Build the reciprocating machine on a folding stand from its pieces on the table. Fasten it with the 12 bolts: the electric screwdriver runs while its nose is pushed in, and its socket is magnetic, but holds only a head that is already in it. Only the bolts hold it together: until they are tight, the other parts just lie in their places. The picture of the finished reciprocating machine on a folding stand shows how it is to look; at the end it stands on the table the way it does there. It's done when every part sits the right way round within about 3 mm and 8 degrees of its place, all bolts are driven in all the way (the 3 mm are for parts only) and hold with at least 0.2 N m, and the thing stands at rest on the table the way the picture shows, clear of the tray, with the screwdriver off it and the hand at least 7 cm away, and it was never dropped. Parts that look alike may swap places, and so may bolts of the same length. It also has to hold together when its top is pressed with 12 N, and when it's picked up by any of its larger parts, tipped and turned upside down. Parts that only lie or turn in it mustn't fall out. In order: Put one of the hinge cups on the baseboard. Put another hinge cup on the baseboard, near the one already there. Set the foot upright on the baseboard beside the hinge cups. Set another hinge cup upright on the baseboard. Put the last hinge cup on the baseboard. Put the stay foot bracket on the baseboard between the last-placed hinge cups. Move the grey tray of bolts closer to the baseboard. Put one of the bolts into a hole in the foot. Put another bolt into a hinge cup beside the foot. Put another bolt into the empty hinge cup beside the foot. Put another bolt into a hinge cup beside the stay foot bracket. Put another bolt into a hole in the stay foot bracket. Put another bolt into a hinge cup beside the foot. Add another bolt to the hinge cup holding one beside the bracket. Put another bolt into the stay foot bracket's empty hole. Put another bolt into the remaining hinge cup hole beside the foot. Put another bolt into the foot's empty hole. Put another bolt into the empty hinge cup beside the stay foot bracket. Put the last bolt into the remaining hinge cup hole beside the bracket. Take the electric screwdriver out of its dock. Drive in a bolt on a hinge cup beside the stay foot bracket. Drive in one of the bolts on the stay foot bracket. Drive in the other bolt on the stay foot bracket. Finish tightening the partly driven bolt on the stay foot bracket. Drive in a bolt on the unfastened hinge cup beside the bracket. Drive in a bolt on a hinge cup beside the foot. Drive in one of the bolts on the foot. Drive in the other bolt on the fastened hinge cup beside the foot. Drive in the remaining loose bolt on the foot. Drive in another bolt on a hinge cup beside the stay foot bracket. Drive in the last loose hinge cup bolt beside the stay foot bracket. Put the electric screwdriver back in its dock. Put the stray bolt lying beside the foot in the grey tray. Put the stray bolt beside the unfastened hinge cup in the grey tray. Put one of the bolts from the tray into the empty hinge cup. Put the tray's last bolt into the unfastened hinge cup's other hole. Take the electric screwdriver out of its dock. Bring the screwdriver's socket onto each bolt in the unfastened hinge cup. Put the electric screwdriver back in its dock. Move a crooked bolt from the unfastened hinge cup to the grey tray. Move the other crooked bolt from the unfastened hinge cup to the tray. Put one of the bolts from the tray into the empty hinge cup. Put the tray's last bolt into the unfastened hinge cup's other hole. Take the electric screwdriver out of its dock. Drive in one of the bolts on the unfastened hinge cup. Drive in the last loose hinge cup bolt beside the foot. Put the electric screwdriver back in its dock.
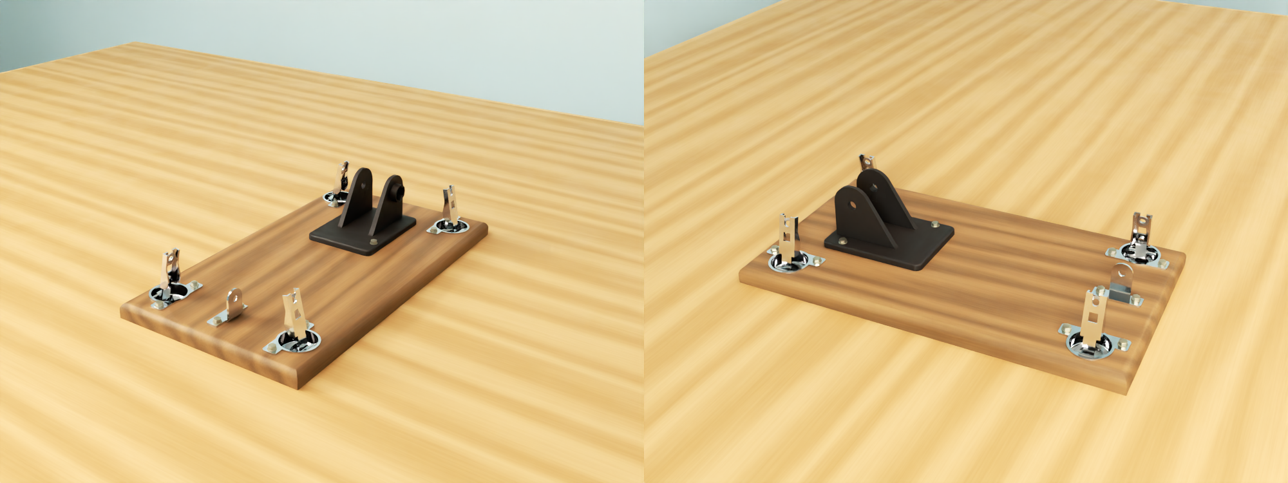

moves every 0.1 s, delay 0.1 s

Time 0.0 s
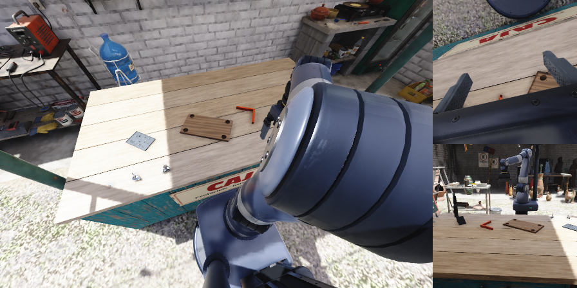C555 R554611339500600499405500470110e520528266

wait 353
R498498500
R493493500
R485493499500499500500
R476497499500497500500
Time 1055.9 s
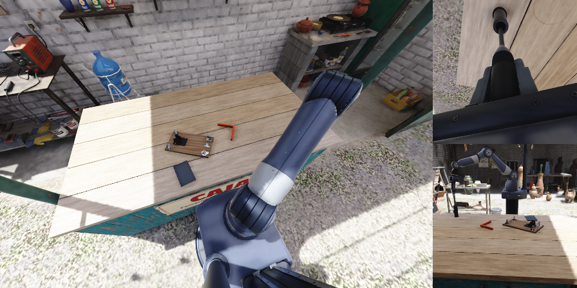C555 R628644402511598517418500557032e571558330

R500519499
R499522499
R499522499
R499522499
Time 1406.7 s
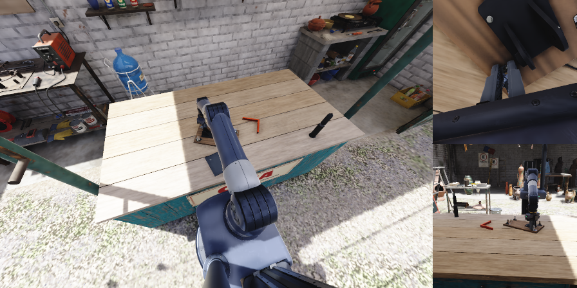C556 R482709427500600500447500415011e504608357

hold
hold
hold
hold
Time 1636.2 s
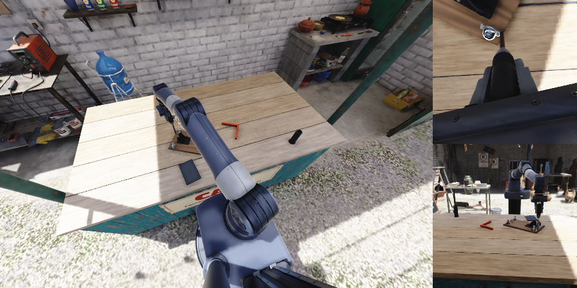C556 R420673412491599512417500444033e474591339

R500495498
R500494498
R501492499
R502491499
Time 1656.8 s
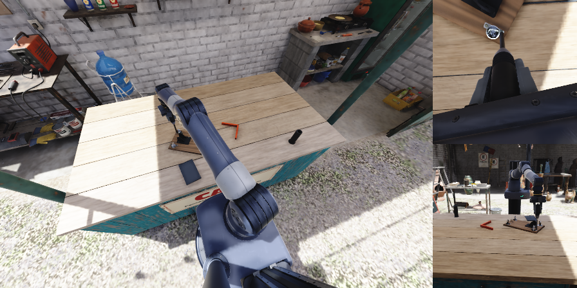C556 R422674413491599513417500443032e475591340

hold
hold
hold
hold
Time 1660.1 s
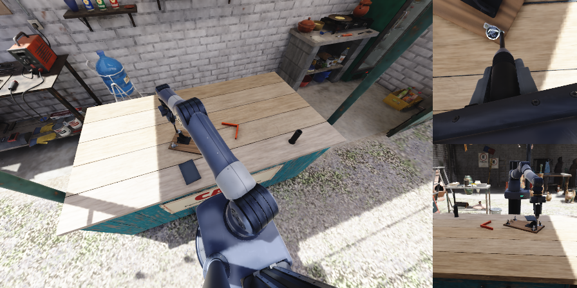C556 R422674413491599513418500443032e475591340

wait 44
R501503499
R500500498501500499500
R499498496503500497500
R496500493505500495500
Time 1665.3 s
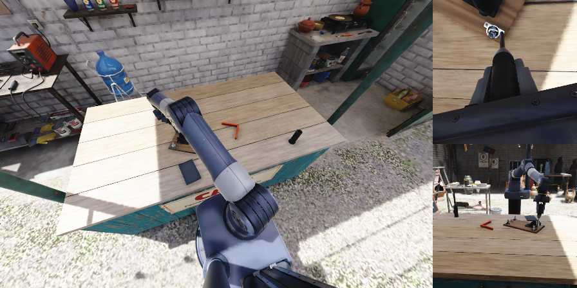C556 R419674409502597526418516445032e471587335

R491504488510500491500
R493504489509500492500
R495503492507500494500
R497503494505500496500
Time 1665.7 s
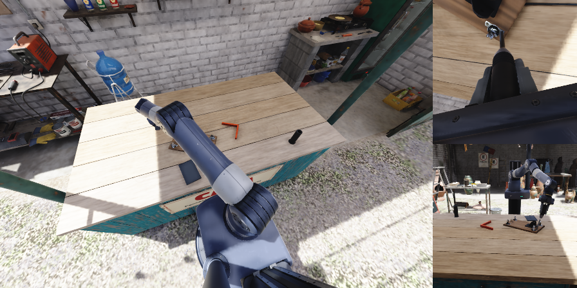C556 R415675404513591540421534449032e464586328

R498502496503500497500
R500500497
R501498498
R501496498500500500500
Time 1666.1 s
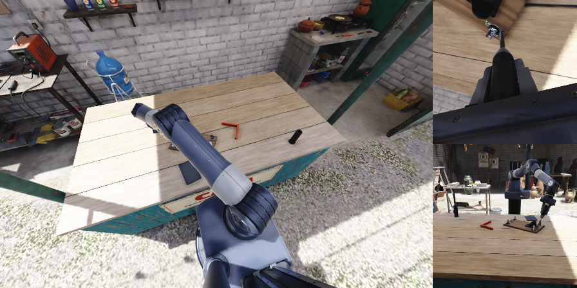C556 R413676402517588544423539450032e462587326

R500494498
R500491498499500501500
R503488499
R511484500499501500500
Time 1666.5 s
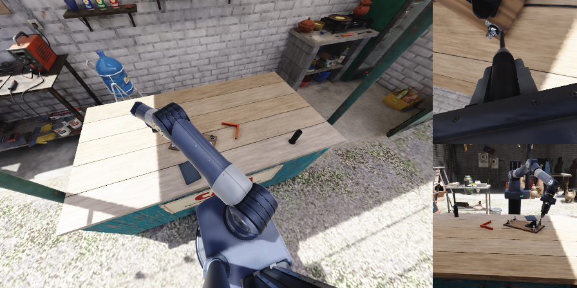C556 R413674402516589543422538450032e462586326

R519482500498502499500
R530481500498504499500
R541482502497505498500
R549483504496506497500
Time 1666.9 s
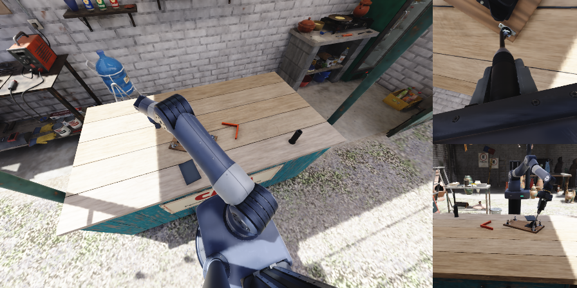C556 R423667402518590539421537452032e466578326

R551486503495507497500
R551487503495508498500
R552487503495508499500
R553487503496508500500
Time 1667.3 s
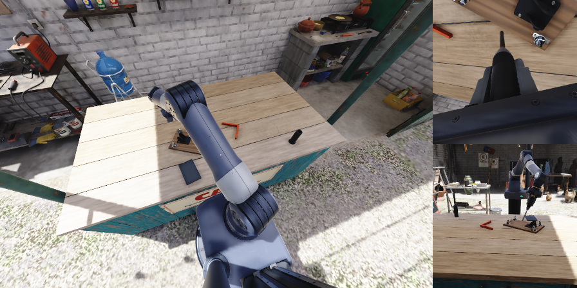C556 R445661405525592530417537458032e476568328

R552488503496508500500
R552489504496508500500
R552491504496509500500
R552491503496509501500
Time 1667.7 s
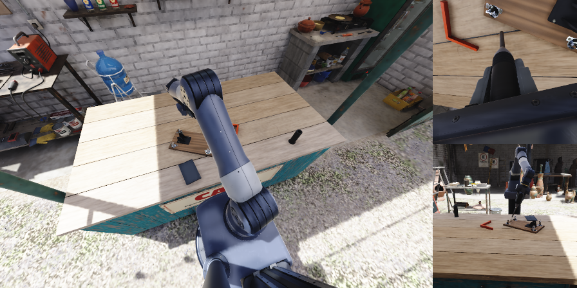C556 R467657407528594521412534466032e488561330

R552490503496509501500
R552492502497509501500
R552492502497510502500
R551492501497510502500
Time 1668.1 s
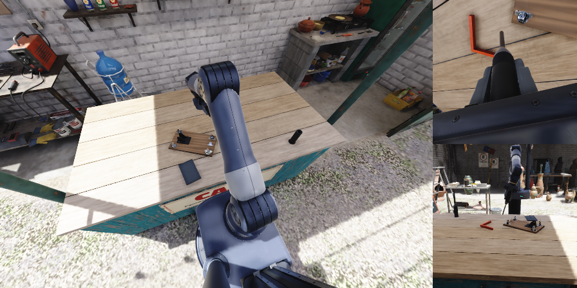C556 R489654409528595512408530477032e499557333

R552492501498510502500
R551492501499510502500
R552492501499509502500
R551493500499509503500
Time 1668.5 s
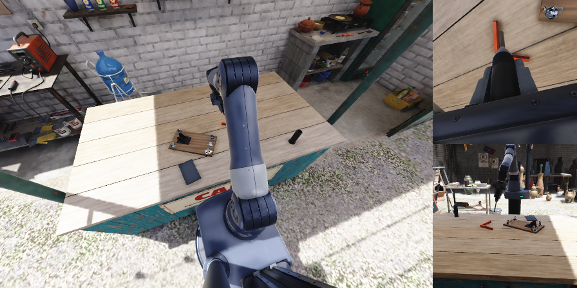C556 R511651410526596505404526490032e511554334

R552493499499510503500
R551493499500510502500
R550494498500510502500
R552494497500510503500
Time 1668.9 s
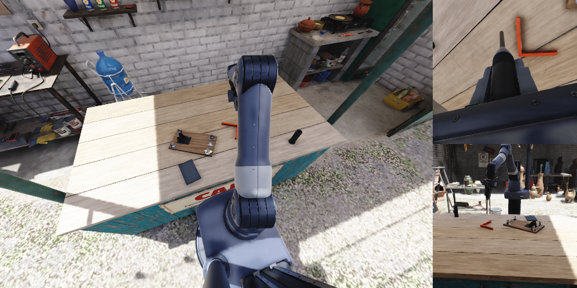C556 R534648411522598500403522505032e522553335

R551494496501510503500
R551494496502510503500
R550493495502509502500
R549493494502509502500
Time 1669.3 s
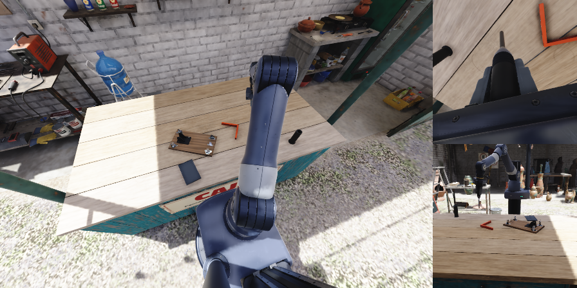C556 R556646410517599499403517519032e534553334

R550493494502509502500
R550493494502509502500
R550494493503509502500
R550495491503508502500
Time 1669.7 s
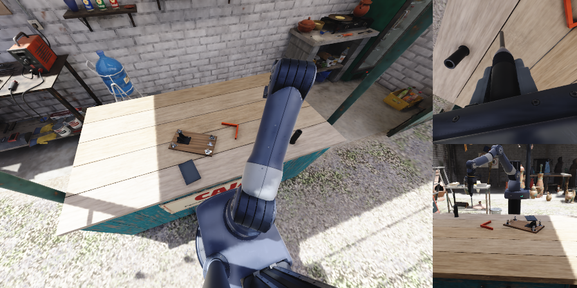C555 R581643413513599499407512536032e546553339

R549495490503508502500
R549495491504508501500
R550494490505508501500
R549495490504507501500
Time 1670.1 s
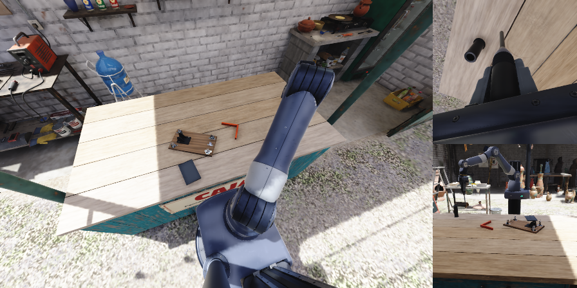C555 R603641410510599503412507547032e558556337

R548495490504507501500
R545496491505506501500
R540496491505505500500
R533498492503504500500
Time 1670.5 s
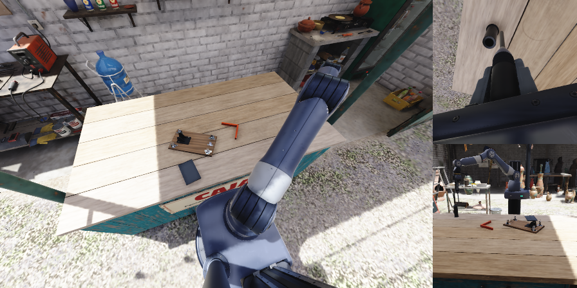C555 R624640406509599509417502556032e568561334

R526499493502504499500
R518501495502503500500
R511500497
hold
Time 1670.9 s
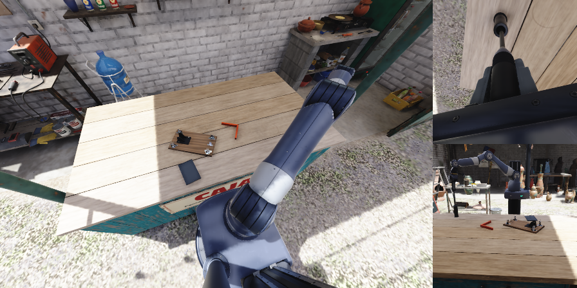C555 R634641404509599512420500560032e575565333

hold
R499498499
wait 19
R499502499
R499507499501500499500
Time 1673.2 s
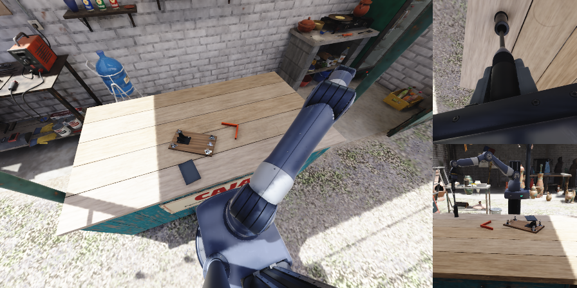C555 R635641404509599512420500560032e575566333

R499512499
R499514500
R499517499
R499519499
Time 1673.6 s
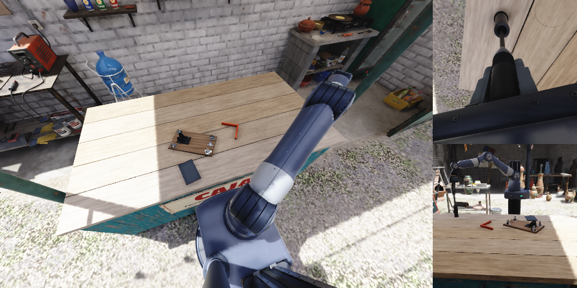C555 R635646404510599513420500560032e576567334

R499521499
R499523499
R499522499
R499522499
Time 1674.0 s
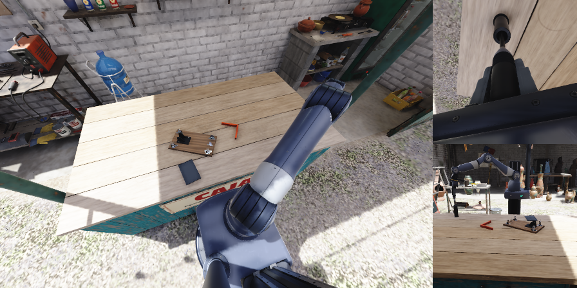C555 R635656404510599513420500560032e577570335

R499520499
R499518499
R499515498
R499512499
